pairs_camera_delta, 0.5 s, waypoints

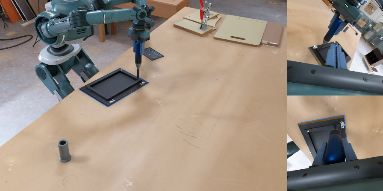R -27 -235 1718, -3 82 56, 78 37 -50, 35. L -14 -365 1843, -12 72 -68, -92 -33 -19, 2. Base. Camera 991, 2 -82 -58

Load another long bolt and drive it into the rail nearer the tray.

R: position x=+0 y=+3 z=+2 rotation rx=+0.0 ry=-0.1 rz=+0.1 grip=-35 | L: position x=-10 y=+70 z=+27 rotation rx=-8.9 ry=+15.7 rz=-0.6 grip=-2 | base forward=+0 left=+0 turn_left=+0.0
